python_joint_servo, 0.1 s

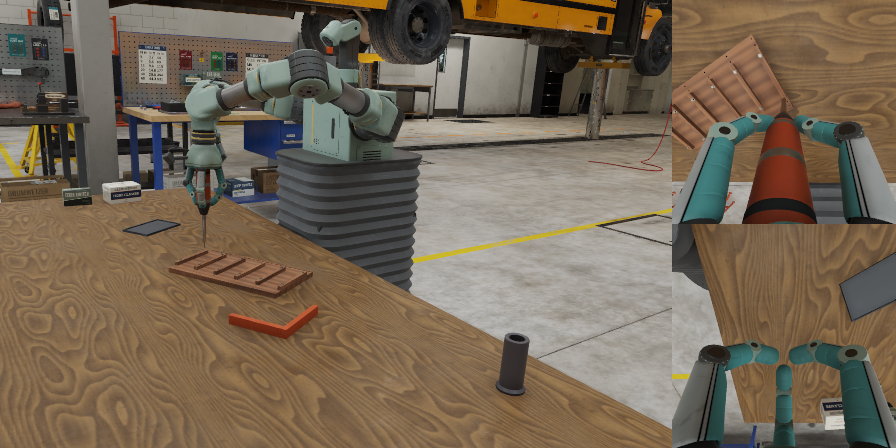R joints 100 59 -94 127 -119 111 -118, 387 -269 160, 0 0 -100, 87 -50 0, 14, tips 0 -15 133, 13 7 133, -13 7 132. L joints 114 22 -124 87 -89 80 -28, 552 132 154, 2 0 -100, 50 -86 1, 25, tips 0 21 145, 18 -10 145, -17 -10 145. Torso joints 291. Base. Camera 1074 1505 502, -54 -80 -27, -83 55 4
right.servo_j([1.745, 1.034, -1.634, 2.220, -2.074, 1.929, -2.063])
right.gripper.move(0.014)
right.move_thumb(0.000, -0.015, 0.133)
right.move_index(0.013, 0.007, 0.133)
right.move_middle(-0.013, 0.007, 0.132)
left.servo_j([1.995, 0.378, -2.170, 1.527, -1.548, 1.393, -0.489])
left.gripper.move(0.025)
left.move_thumb(0.000, 0.021, 0.145)
left.move_index(0.018, -0.010, 0.145)
left.move_middle(-0.017, -0.010, 0.145)
torso.move(0.291)
base.move(0.000, 0.000, 0.000)

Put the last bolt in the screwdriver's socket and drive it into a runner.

right.move_index(0.013, 0.008, 0.133)
right.move_middle(-0.013, 0.008, 0.132)
left.servo_j([1.988, 0.376, -2.171, 1.521, -1.550, 1.389, -0.490])
left.gripper.move(0.010)
left.move_thumb(0.002, -0.003, 0.131)
left.move_index(-0.020, 0.010, 0.112)
left.move_middle(0.016, 0.006, 0.120)
